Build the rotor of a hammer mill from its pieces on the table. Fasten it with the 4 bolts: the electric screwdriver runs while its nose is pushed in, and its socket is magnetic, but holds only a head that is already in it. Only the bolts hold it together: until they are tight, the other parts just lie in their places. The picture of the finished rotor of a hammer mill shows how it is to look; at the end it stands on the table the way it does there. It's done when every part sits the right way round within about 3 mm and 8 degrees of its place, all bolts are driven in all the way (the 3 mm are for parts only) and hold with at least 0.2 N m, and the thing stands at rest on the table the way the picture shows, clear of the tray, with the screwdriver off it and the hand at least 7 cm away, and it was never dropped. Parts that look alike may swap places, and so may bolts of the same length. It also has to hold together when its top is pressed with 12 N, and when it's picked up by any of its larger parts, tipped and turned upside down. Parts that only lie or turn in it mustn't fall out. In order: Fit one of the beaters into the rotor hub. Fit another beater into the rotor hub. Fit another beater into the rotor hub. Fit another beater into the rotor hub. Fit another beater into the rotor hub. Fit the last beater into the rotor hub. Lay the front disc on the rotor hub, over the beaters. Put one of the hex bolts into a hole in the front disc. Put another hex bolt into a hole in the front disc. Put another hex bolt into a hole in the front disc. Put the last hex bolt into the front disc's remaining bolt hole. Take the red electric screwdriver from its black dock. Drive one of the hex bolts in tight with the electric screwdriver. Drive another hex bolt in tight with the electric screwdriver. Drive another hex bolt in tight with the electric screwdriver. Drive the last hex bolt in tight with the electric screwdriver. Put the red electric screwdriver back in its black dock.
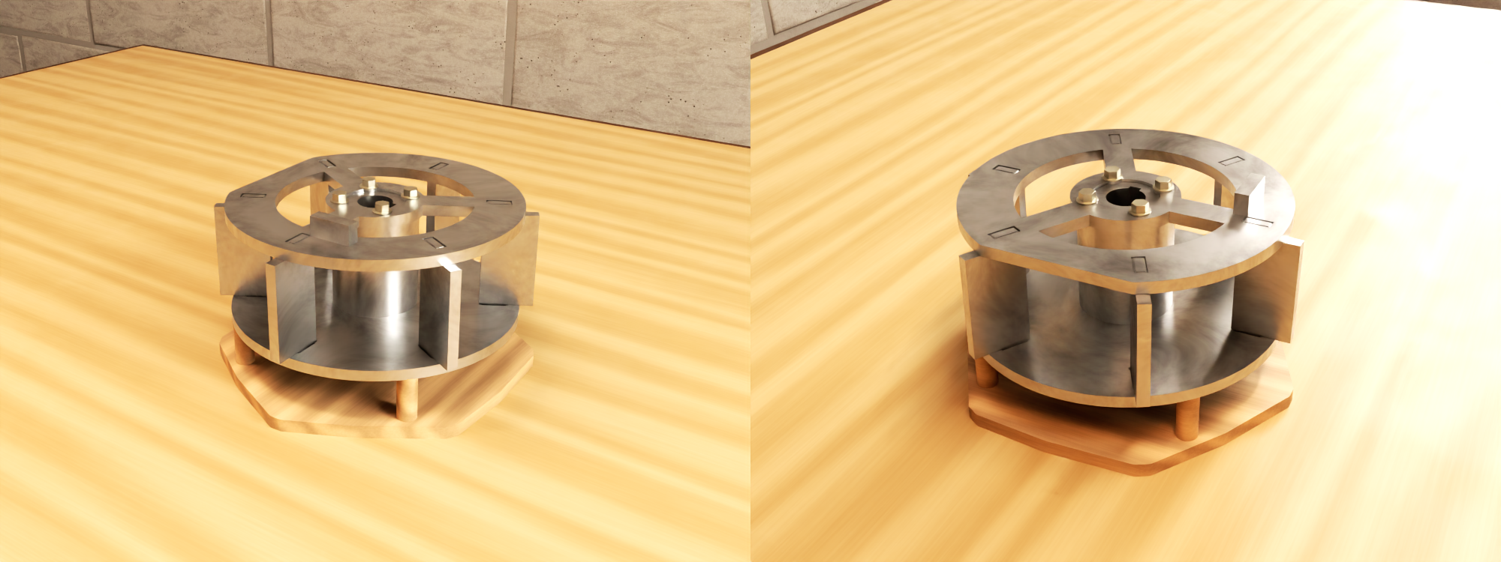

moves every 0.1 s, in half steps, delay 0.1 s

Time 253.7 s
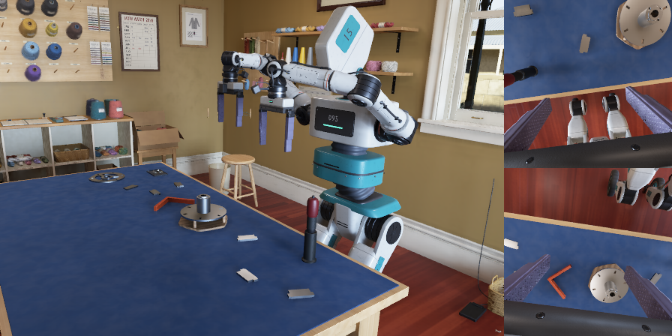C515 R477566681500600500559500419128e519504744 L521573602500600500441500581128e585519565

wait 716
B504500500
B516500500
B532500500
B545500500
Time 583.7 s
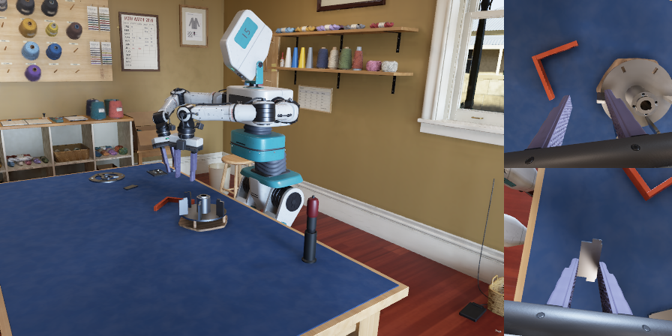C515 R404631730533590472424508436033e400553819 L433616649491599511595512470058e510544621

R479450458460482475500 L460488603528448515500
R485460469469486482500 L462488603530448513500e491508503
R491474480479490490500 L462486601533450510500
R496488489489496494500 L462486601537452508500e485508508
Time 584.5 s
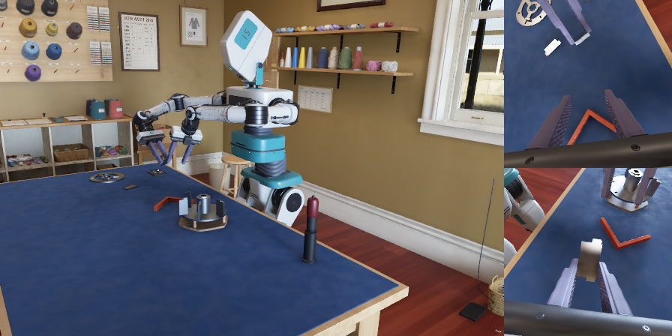C515 R399620721553570453434500424033e399559817 L415610694458583537583518553058e502549625

L465488585538464500500e468514519
L472490566531474499500
L485496542520484499500
L492498521512490500500
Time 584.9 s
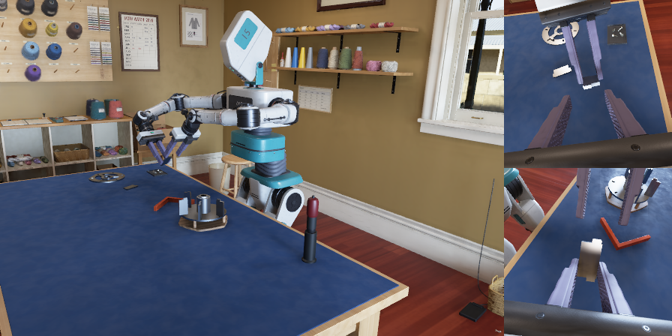C515 R399620721553570453434500424033e399558817 L408608712448573545568502574058e496552629

hold
hold
hold
hold
L500500500
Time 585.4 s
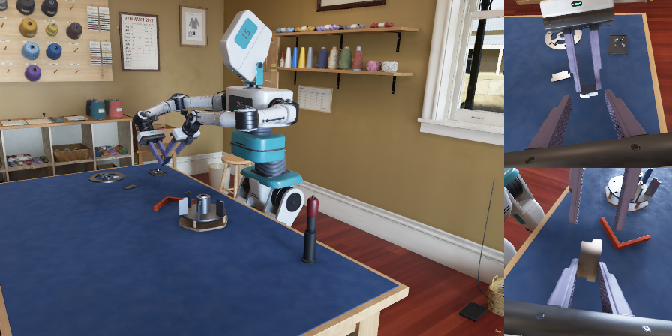C515 R399620721553571453434500424033e399559817 L407608713447571546565499576058e496553629

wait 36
L498502502
L495508503
L490516509
L485522516500500502500
L483526519
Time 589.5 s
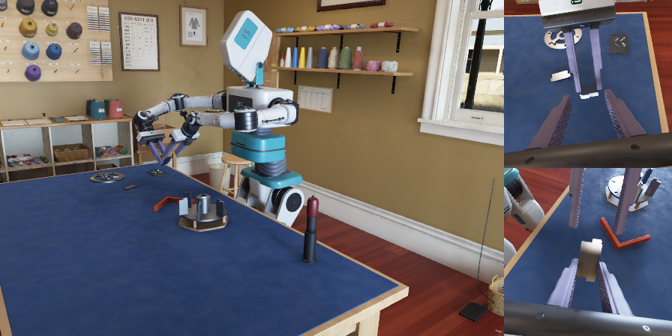C515 R399620721553571453434500424033e399559817 L406610714447571546565500576058e493555630

L481526517
L483524515
L488516512
L495508507
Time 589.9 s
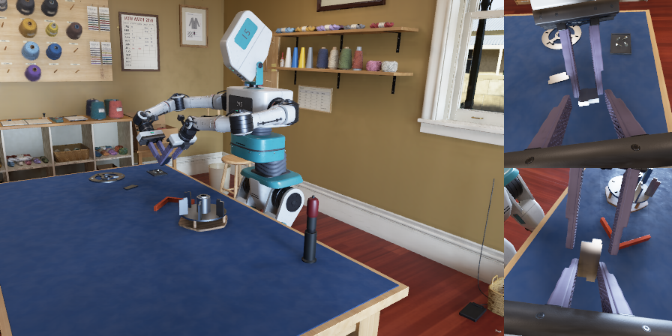C515 R399620721553571453434500424033e399558817 L402615718446571546565500576058e490558634

hold
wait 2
L500500500500500500460
L500500500500500500460
L500500500500500500460
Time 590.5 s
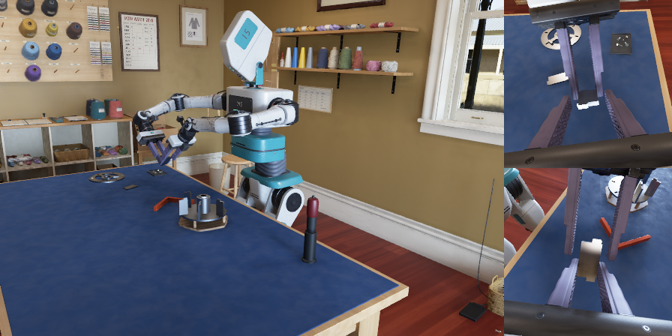C515 R399620721553571453434500424033e399559817 L401616719446570546565500576058e489558634

hold
L500500500500500500460
L500500500500500500490
R502500500500500500530 L500500500500500500490
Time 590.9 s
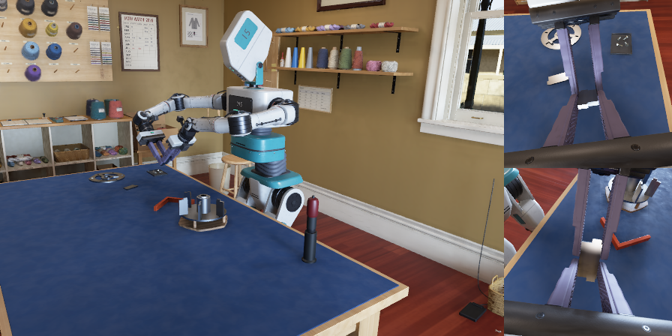C515 R399620721553571453434500425033e399559817 L402616719446570546565500576033e489558634

L500500500500500500490
hold
hold
hold
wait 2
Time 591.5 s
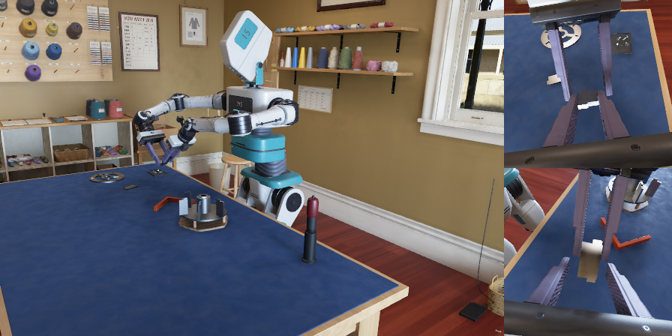C515 R399620721553570453434500424063e399559817 L401616719446571546565500576033e489558634

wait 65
R498498502
R493492505
R486488510504502499496 L503500496
R476488512510508500500 L508500487499498496500
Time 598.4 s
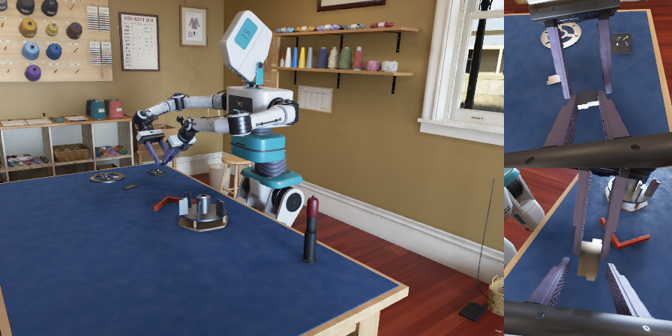C515 R398619722553571454434501425063e399558817 L402616719446571546565500576033e489558634

R463496512520516499500e496478489 L519500473498496487500
R453508512531526499500 L533498451497494479500
R448520509538536500500 L546498433498490473500
R446530507544544501500 L556496420497488467500
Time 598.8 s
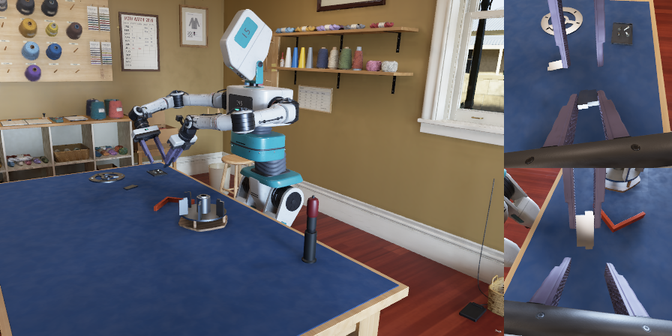C515 R389619724547578459423513437059e398554815 L407616711453577543562494578033e492555631

R444534507546550504500 L563494413494486462500e537466474
R444536507543552507500 L566492412495484461500
R444536505541554511500 L566492412492484462500
R443536502538556513500 L566494410492484462500
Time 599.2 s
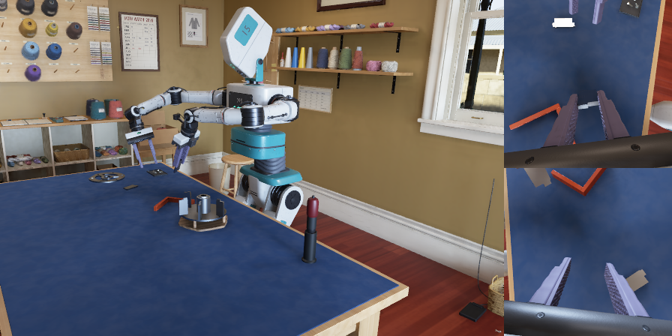C515 R376628726529592475405525483059e396548804 L423615689474590535547480586033e503548624

R443532502536558514500 L562490407490482464500e530472489
R443532502534558516500e497492449 L565490406488482463500
R444534505530556517500 L565488406488482463500
R449534503523550518500 L565488406488482465500
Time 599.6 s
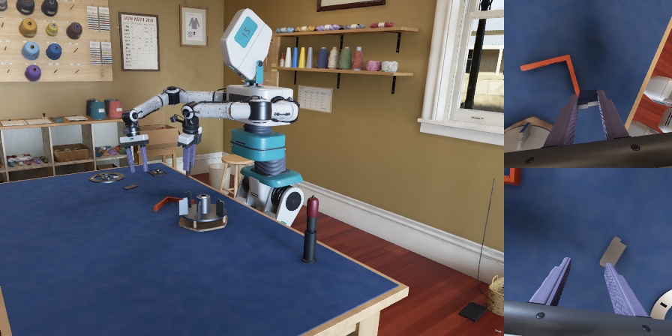C515 R363635726511599491406513531059e395547793 L437612669495596526529476593033e509542622

R461542505518540515500 L566494410486482465500
R473540502510528512500 L560494413484482465500
R486538502505516507500 L554502422485484469500
R496528501501506504500 L541516436488488478500
